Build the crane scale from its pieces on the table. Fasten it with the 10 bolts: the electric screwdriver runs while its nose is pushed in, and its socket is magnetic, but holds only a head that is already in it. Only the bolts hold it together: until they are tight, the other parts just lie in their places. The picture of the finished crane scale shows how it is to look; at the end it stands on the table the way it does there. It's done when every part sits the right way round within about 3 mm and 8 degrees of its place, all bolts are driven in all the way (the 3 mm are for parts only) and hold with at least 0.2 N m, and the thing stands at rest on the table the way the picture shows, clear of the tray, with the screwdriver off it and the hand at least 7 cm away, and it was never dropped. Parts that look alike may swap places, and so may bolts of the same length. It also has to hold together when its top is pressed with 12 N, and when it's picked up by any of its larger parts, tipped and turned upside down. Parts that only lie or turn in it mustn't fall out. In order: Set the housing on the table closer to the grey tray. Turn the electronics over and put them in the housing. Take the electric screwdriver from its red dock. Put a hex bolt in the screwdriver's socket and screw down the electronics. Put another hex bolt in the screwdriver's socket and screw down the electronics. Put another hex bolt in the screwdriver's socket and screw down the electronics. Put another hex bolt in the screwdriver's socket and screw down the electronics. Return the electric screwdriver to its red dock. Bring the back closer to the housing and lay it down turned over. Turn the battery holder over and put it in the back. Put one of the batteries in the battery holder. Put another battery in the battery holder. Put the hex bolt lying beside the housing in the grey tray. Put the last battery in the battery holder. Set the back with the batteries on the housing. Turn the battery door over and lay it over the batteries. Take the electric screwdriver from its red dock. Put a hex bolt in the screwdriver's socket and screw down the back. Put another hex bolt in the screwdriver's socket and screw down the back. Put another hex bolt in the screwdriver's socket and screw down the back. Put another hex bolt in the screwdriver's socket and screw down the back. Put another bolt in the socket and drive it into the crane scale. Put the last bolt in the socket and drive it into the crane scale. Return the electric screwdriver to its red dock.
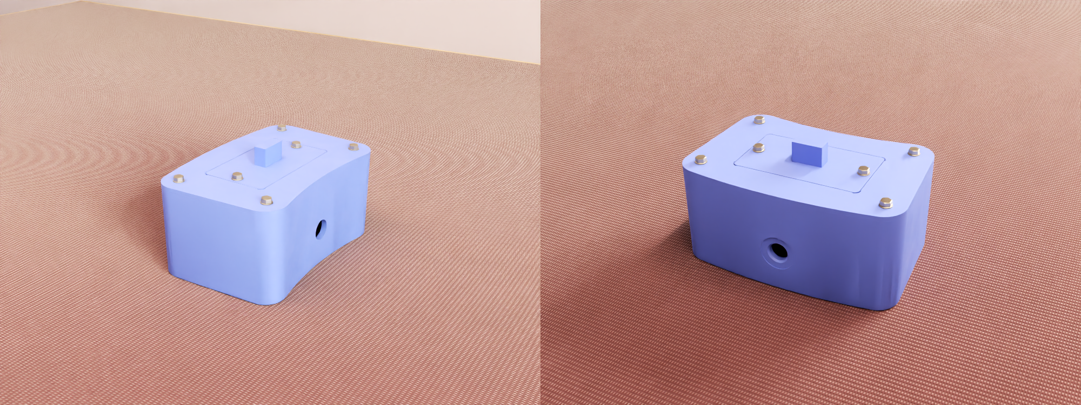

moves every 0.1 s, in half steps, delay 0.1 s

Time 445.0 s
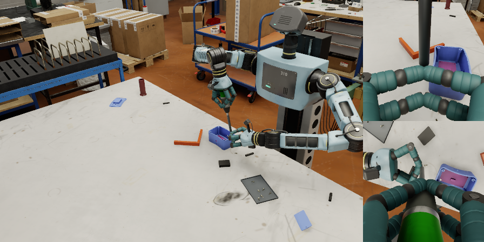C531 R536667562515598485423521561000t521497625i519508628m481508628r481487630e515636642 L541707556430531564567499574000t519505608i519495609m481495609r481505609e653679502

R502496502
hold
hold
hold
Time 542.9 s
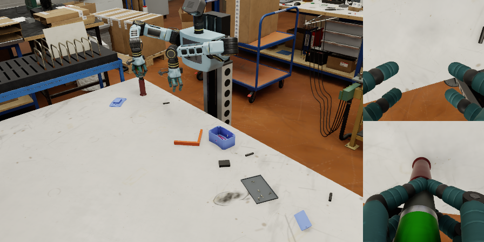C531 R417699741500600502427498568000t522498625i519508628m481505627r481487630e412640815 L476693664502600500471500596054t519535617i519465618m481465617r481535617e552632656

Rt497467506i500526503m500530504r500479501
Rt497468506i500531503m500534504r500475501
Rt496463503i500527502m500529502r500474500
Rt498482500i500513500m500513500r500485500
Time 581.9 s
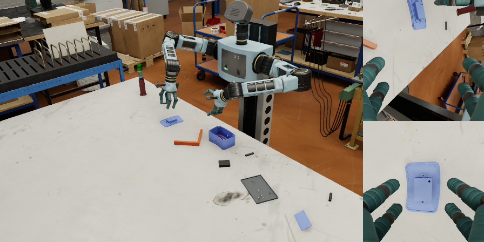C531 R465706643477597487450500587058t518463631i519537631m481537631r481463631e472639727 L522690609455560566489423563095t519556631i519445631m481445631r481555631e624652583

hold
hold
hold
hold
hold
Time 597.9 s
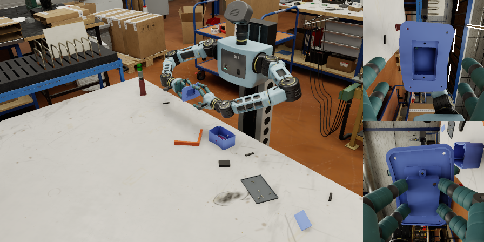C531 R496687642559502419499600501033t518475630i519524631m481524630r481475631e472681761 L506687628441501580499400501093t519555631i519445631m481445631r481555631e613663581

Ri501485496m501484495r501517495 L479498524504502503500
Ri501485496m501484495 L476498530
Rm501484495 L475498534502502502500
Rm501484495 L477500534
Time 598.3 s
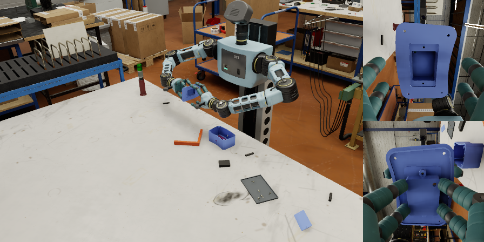C531 R496687642559502419499600502033t518475630i519524631m481524630r481475631e472681761 L504687631441500581500400500093t519555631i519445631m481445631r481555631e609664581

Rm501484495 L482500529
Rm501484495 L488500520
L493500513
L497500507
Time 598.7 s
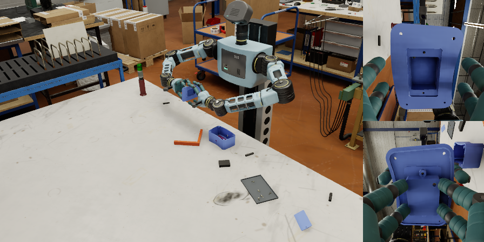C531 R496687642559502419499600501033t518475630i519524631m481524630r481475631e472681761 L500687635442499581501400499093t519555631i519445631m481445631r481555631e605665581

L497500506
hold
hold
hold
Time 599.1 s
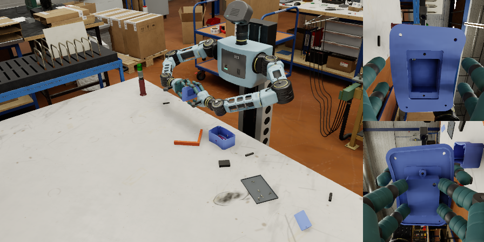C531 R496687642559502419499600501033t518475630i519524631m481524630r481475631e472681761 L499687636442499581501400499093t519555631i519445631m481445631r481555631e604665581

Lt500492500i500508500m500509500r500491500
Lt500488500i500512500m500512500r500488500
Lt500488500i500512500m500512500r500488500
Lt500499500i500502500m500502500r500498500
Lt500497501i500505501m500505501r500495501
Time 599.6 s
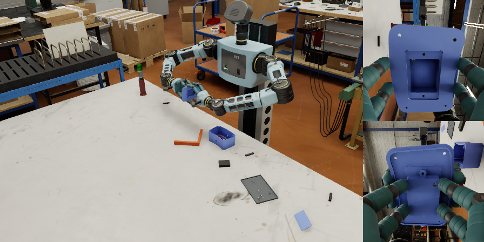C531 R496687642559502419499600502033t518475630i519524631m481524630r481475631e472681761 L499687636442499581501400499078t519547631i519453631m481453631r481547631e604665581

hold
Lt500493500i500508500m500508500r500491500
hold
hold
hold
Lt500495500
hold
hold
hold
hold
Ri500484495
hold
hold
hold
hold
Rr500517494
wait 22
Rt501508499
hold
hold
Rt500508498
hold
hold
hold
hold
hold
hold
hold
Rt500507498i500486496m500487496r500514496
Rt500503500i500494499m500494499r500506499
Rt500499500i500501500m500501500r500499500
Rt500497500i500503500m500503500r500497500
Rt500495500i500504500m500504500r500495500
Rt500493500i500507500m500506500r500493500
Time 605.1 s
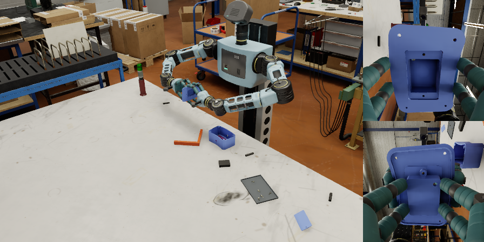C531 R496687642559502419499600501038t519473631i519527631m481527631r481473631e472681761 L499687636442499581501400499077t519547631i519453631m481453631r481547631e604665581

Rt500495500
Ri500504500 Lm500508501
R502500502 Li500508501
R491500515
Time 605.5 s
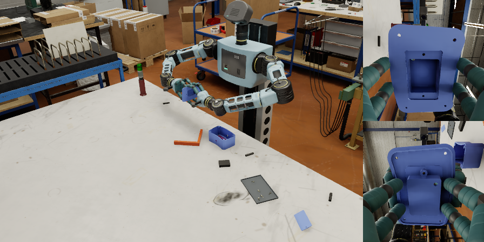C531 R496687642559502419499600501050t519467631i519533631m481532631r481467631e472681761 L499687636442499581501400499077t519547631i519453631m481453631r481546631e604665581

R478500528
R465500546
R456498561e510480543
R451496572515494517500 L502504502498496487500
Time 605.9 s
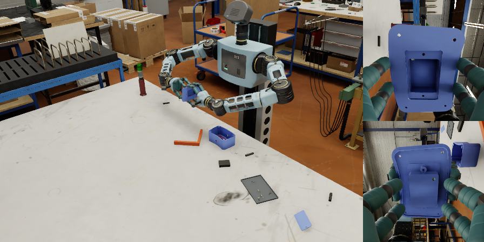C531 R494687646559502419499600501050t519467631i519533631m481532631r481467631e473680764 L499687636442499581501400499077t519547631i519453631m481453631r481546631e604665581

R448492578535490539500 L502510502495492473500
R448490578554484559500 L501516504493486454500
R447490575564484569500 L499520504491484441500
R443492573567484574500 L497520504491482433500
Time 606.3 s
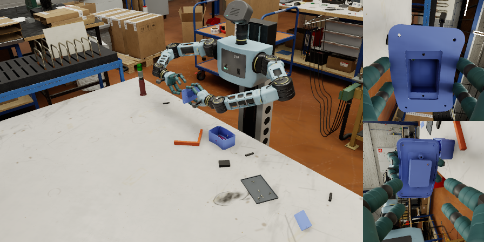C531 R485687659561528426478596518050t519467631i519533631m481533631r481467631e473671771 L499689637439510579485401501077t519546631i519453631m481453631r481546631e605661581

R441494572569484576500 L496520501489480429500e468384516
R443492573571484577500 L496520501488478426500
R445492573571484577500 L496520499486478424500e445370540
R447492573570484579500 L496522497486478424500e439386549
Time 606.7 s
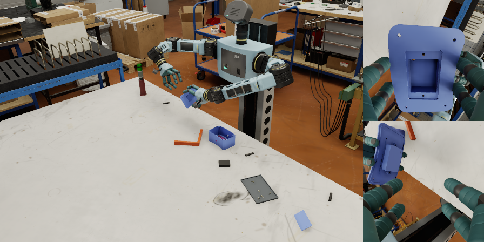C531 R476687671546574450441567545050t519467631i519533631m481533631r481467631e472661770 L498694637441538571448415502077t519546631i519453631m481453631r481546631e601646583

R449494574568484578500e490448457 L494522497486476426500e434402555
R454494569564484571500 L496522499485472428500m500508500e434412558
R462494562557486564500 L496520501482466433500e434418565
R473494546542492545500 L497520504477460439500e437422573
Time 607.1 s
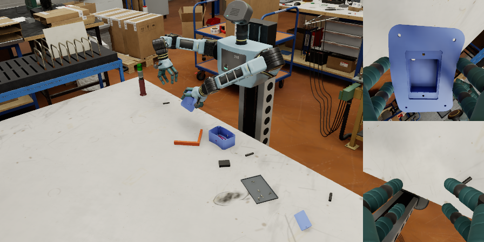C531 R467687683514598484419520555050t519467631i519533631m481533631r481467631e470653764 L497698636454565560418443498077t519546631i519453631m481453631r481546631e592629590

L495520503474454444500e439426582
R496496511512498512500 L495522505471450450500i500508500e438434588
L495524505469446451500e434448589
L495524505469446451500e430464588
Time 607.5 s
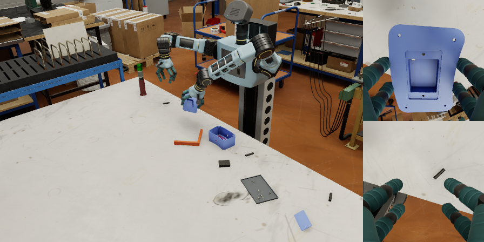C531 R464687688499600498416500554050t519467631i519533631m481533631r481467631e470649762 L497702636463583543407467485077t519546631i519453631m481453631r481546631e582617602

R502500500 L493524505469446451500e427482582
L493524505471448452500e425502571
L493526505471448452500e422522558
L493532503473454458500e427536543
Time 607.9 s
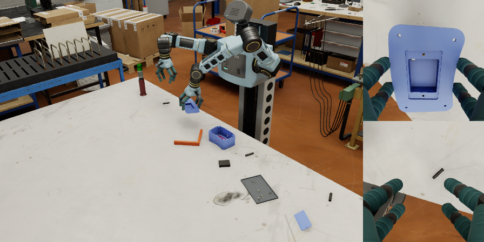C531 R464687688498600499416499554050t519467631i519533631m481533631r481467631e470649761 L496707637482597516410490459077t519546631i519453631m481453631r481546631e571613615

L496542501478462465500e435546528
L498558502486476479500e448554506
L500570500e458560486
L502572500e470558474
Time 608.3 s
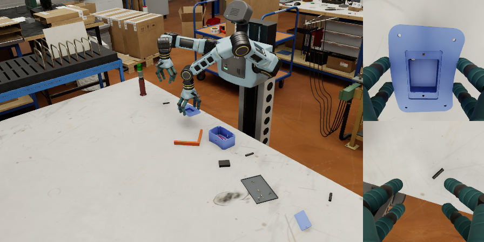C531 R464687688498600499416499554050t519467631i519533631m481533631r481467631e470649761 L495714637499600503419501442077t519546631i519453631m481453631r481546631e561619621

L504562503498498500500e479552471
L504542503
L504522503
hold
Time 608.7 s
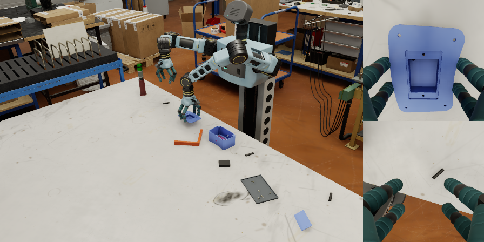C531 R464687688498600499416499554050t519467631i519533631m481533631r481467631e470649761 L495723637500600502419501441077t519546631i519453631m481453631r481546631e557627617

hold
hold
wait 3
L502502498
L500506498e498516487
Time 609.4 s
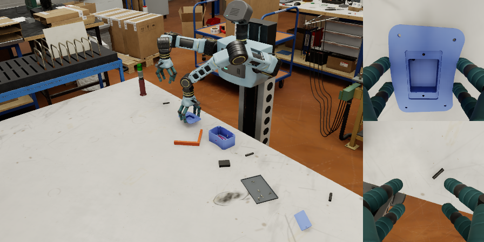C531 R464687688498600499416499554050t519467631i519533631m481533631r481467631e470649761 L495724637499600502419501441077t519546631i519453631m481453631r481546631e556628617

L501510496
L501512496e497524483
L502514498
L502512500e499522485
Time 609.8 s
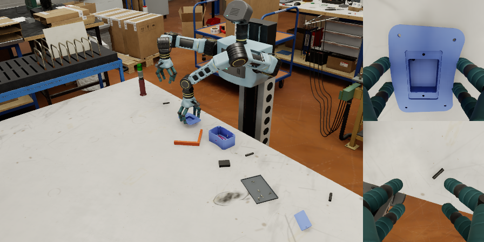C531 R464687688498600499416499554050t519467631i519533631m481533631r481467631e470649761 L495726636500600502419501441077t519546631i519453631m481453631r481546631e556630615

L504512501
L504512501e499522485
L502512500
L502512500
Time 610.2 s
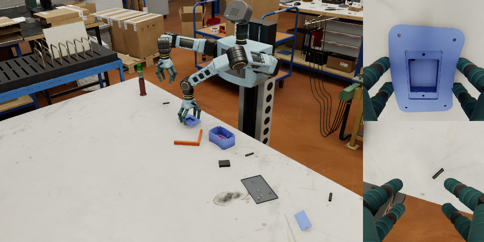C531 R464687688498600499416499554050t519467631i519533631m481533631r481467631e470649761 L495728637499600502419501441077t519546631i519453631m481453631r481546631e556633613

L502512498
L502510498e500516492
hold
L502498500e500500500
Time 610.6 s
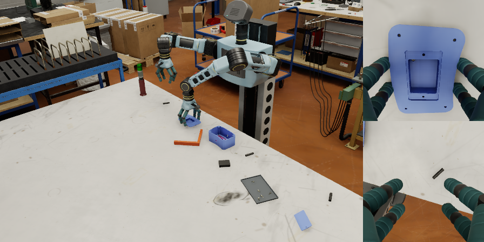C531 R464687688498600499416499554050t519467631i519533631m481533631r481467631e470649761 L495730637499600502419500441077t519546631i519453631m481453631r481546631e555635612

hold
hold
hold
hold
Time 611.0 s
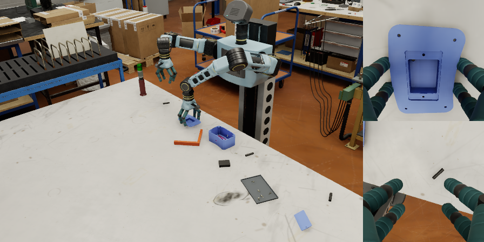C531 R464687688498600499416499554050t519467631i519533631m481533631r481467631e470649761 L494730637499600502419501441077t519546631i519453631m481453631r481546631e555635612

hold
Li500507500m500507500r500494500
Lt500498500i500503500m500503500r500497500
Lt500501500i500499500m500499500r500501500
Lt500503500i500497500m500497500r500503500
Lt500505500i500495500m500495500r500505500
Lt500509500i500492500m500492500r500508500
Lt500506500i500495500m500495500r500506500
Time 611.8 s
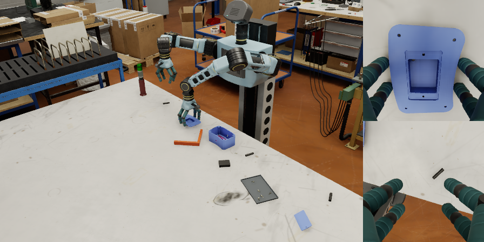C531 R464687688498600499416499554050t519467631i519533631m481533631r481467631e470649761 L495730637499600502419500441085t519550631i519449631m481449631r481550631e555635612

Lm500497500
L502498498
L504488499
L504472499
L504448501
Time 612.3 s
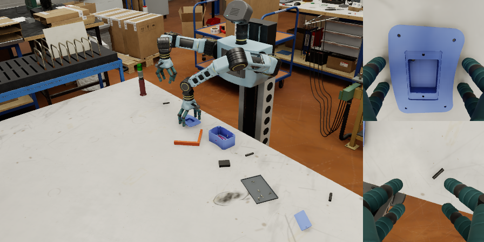C531 R464687688498600499416499554050t519467631i519533631m481533631r481467631e470649761 L495729637499600502419501441093t519555631i519446631m481445631r481555631e556634612

L502426500
L502418502
L502420500
L504442501
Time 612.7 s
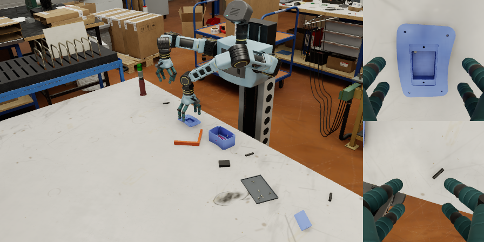C531 R464687688498600499416499554050t519467631i519533631m481533631r481467631e470649761 L495719637499600502419500441093t519555631i519446631m481445631r481555631e559630612

L504466499
hold
hold
hold
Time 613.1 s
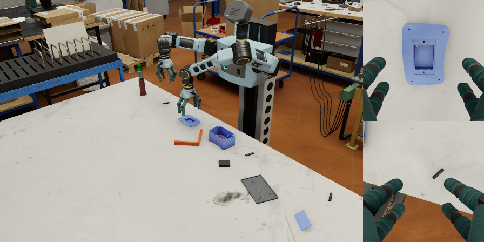C531 R464687688498600499416499554050t519467631i519533631m481533631r481467631e470649761 L495712637499600502419500441093t519555631i519446631m481445631r481555631e561627612

hold
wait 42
L502490500
L500476498
L500458498
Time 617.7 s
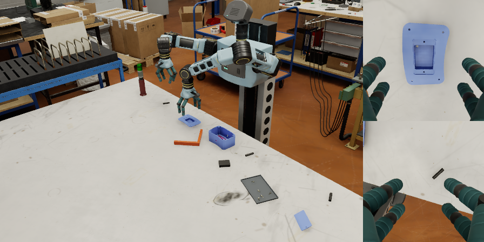C531 R464687688498600499416499554050t519467631i519533631m481533631r481467631e470649761 L495712637499600502419501441093t519555631i519446631m481445631r481555631e561627612

L502442500
L504440501
L504444501
L504462501
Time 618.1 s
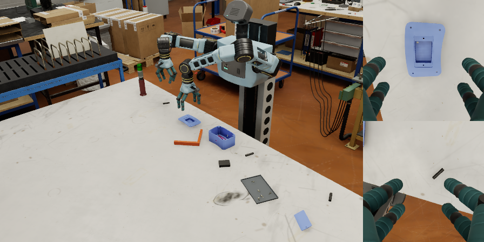C531 R464687688498600499416499554050t519467631i519533631m481533631r481467631e470649761 L495703637499600502420500441093t519555631i519446631m481445631r481555631e563624612

L502478500
hold
hold
hold
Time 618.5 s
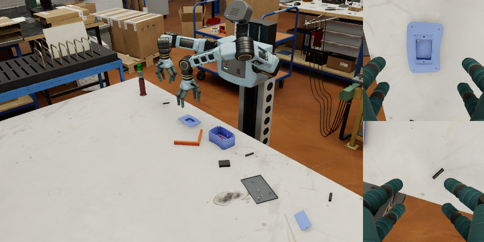C531 R464687688498600499416499554050t519467631i519533631m481533631r481467631e470649761 L495699637499600502420500441093t519555631i519446631m481445631r481555631e564622612

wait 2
B501501500
B503508500
B508519500
B514530500
